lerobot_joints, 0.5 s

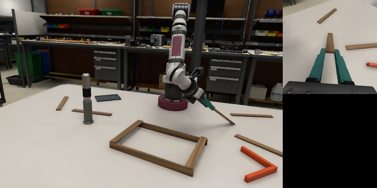R joints -7 43 104 14 90 0, 264 184 120, -56 56 -62, 71 71 0, 24. Camera 1126 136 428, -91 -27 -31, -29 96 3
{"j1.pos": -7.0, "j2.pos": 42.9, "j3.pos": 104.4, "j4.pos": 13.6, "j5.pos": 89.5, "j6.pos": 0.0, "grip.pos": 30}

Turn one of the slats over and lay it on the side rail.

{"j1.pos": -17.7, "j2.pos": 33.7, "j3.pos": 116.1, "j4.pos": 13.1, "j5.pos": 49.5, "j6.pos": 28.4, "grip.pos": 26}
